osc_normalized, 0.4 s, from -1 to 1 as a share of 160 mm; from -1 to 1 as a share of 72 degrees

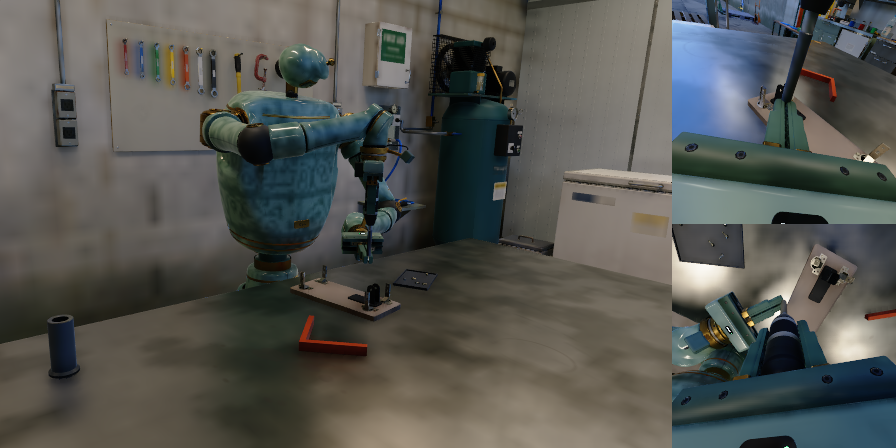R 499 -53 227, 0 0 -100, 71 -71 0, 33. L 490 -45 93, 81 -57 -16, -58 -82 0, 2. Base. Camera 1353 -945 447, -72 66 -21, 67 75 4

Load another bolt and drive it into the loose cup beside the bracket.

[0.003, 0.000, 0.015, 0.000, 0.000, 0.000, 1.00, -0.005, 0.002, 0.004, 0.000, 0.000, 0.000, 0.69, 0.000, 0.000, 0.000]
